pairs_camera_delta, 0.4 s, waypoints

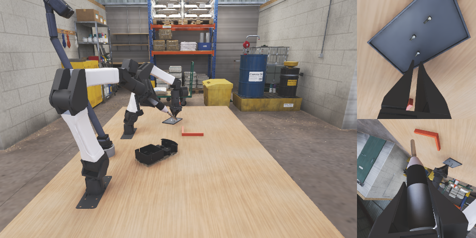R -107 -72 1052, 58 28 76, -76 51 39, 36. L -31 -18 1598, 2 97 25, 96 -9 26, 10. Camera 498, -1 -96 -30

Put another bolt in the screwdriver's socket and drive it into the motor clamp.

R: position x=+0 y=+0 z=+0 grip=-10 | L: position x=+4 y=+1 z=+3 rotation rx=+0.5 ry=+1.6 rz=-0.3
